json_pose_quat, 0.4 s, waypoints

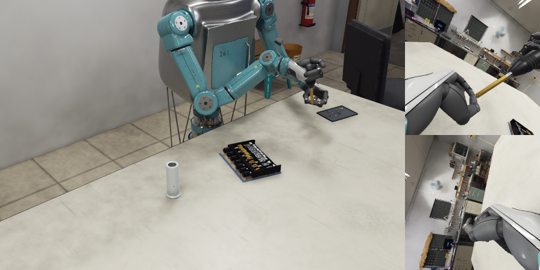R 577 31 315, 74 60 30, 67 -63 -39, 0, tips 36 63 103, 19 34 73, 6 33 72. L 505 78 128, 31 -90 -30, -95 -32 0, 0, tips 19 -41 105, 19 -53 107, 6 -45 63. Base. Camera 1350 -1232 823, -65 58 -48, 67 75 0
{"right": {"position": [0.577, 0.031, 0.315], "rotation": [0.424, -0.584, -0.079, -0.687], "gripper": 0.000, "thumb": [0.036, 0.063, 0.103], "index": [0.019, 0.034, 0.073], "middle": [0.006, 0.033, 0.072]}, "left": {"position": [0.505, 0.078, 0.128], "rotation": [0.346, 0.656, -0.467, 0.482], "gripper": 0.000, "thumb": [0.019, -0.041, 0.105], "index": [0.019, -0.053, 0.107], "middle": [0.006, -0.045, 0.063]}, "base": [0.000, 0.000, 0.000]}

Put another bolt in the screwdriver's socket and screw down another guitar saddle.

{"right": {"position": [0.577, 0.031, 0.316], "rotation": [0.424, -0.587, -0.078, -0.686], "thumb": [0.034, 0.066, 0.101], "index": [0.022, 0.044, 0.056], "middle": [0.006, 0.044, 0.057]}, "left": {"position": [0.505, 0.077, 0.128], "thumb": [0.018, -0.039, 0.106], "index": [0.019, -0.056, 0.108], "middle": [0.006, -0.044, 0.063]}}
